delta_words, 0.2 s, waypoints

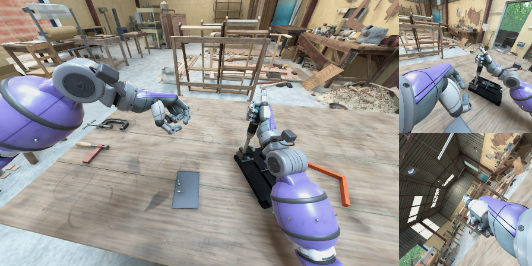R 140 227 401, -76 -14 64, 65 -14 75, 0, tips 54 100 78, 22 35 61, 5 32 59, -11 29 55. L -41 229 274, 57 76 -31, -49 2 -87, 5, tips 18 -33 106, 18 -62 108, 6 -43 74, -10 -40 66. Base. Head 10 42. Camera 517, 0 67 74, 100 0 0

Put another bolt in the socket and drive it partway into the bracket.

R right 1 down 4 tipaway 0t500500500i500502499m500504497r500503497 L away 1 open 1t500500500i500500500m500500500r500500500 B500500500
